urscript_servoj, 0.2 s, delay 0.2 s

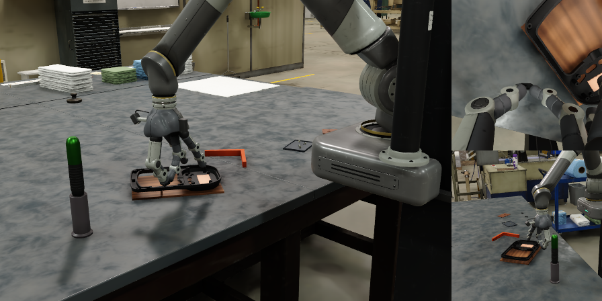R joints -52 35 -25 107 10 50 77, 506 289 86, -1 3 -100, 25 -97 -3, 4, tips 0 -13 175, 30 116 164, 0 15 178, -30 116 164. Torso joints 705. Base. Camera -512 1049 542, 69 -66 -30, -69 -72 -1
servoj([-0.9042, 0.6132, -0.4290, 1.8597, 0.1723, 0.8685, 1.3439])
rq_move(249)
set_thumb([0.000, -0.013, 0.175])
set_index([0.030, 0.116, 0.164])
set_middle([0.000, 0.015, 0.178])
set_ring([-0.030, 0.116, 0.164])
set_torso([0.705])
set_base([0.000, 0.000, 0.0000])

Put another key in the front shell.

servoj([-0.6702, 0.6134, -0.3527, 1.8361, 0.0976, 0.8768, 0.9216])
rq_move(252)
set_thumb([0.000, -0.011, 0.175])
set_index([0.030, 0.115, 0.164])
set_middle([0.000, 0.014, 0.177])
set_ring([-0.030, 0.115, 0.164])
set_base([0.000, 0.000, -0.0001])
